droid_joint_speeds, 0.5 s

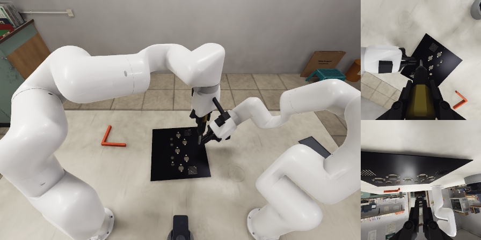R joints -56 30 63 134 35 56 56, 408 -124 113, -34 77 -53, -94 -33 11, 6. L joints 26 9 29 95 -4 77 94, 375 -87 302, 0 -1 -100, -62 78 -1, 33. Camera -82 0 806, 66 0 -75, 0 -100 0

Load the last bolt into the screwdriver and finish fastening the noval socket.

[1.14, 0.09, -0.47, -0.40, -0.42, -0.17, 1.33, 0.91, -0.11, -0.67, -0.12, 0.95, 0.32, -0.34, -0.35, 1.00]
